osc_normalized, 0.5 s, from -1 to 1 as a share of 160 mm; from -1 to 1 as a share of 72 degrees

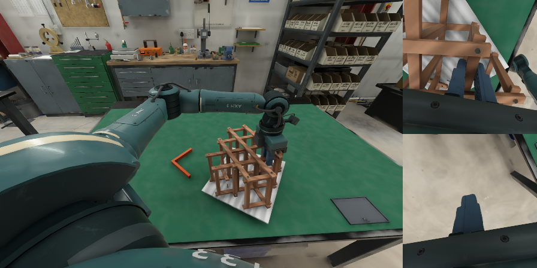R 399 -289 273, 0 0 -100, 94 34 0, 0. L 509 121 188, 3 -17 -98, -67 -74 11, 14. Base. Head 42 38. Camera 94 58 578, 59 53 -62, 67 -74 0

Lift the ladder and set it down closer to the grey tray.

[0.000, 0.000, 0.000, 0.000, 0.000, 0.000, 1.00, -0.026, 0.177, 0.151, -0.111, -0.015, 0.001, 1.00, 0.000, 0.000, 0.000, 0.000, 0.000]
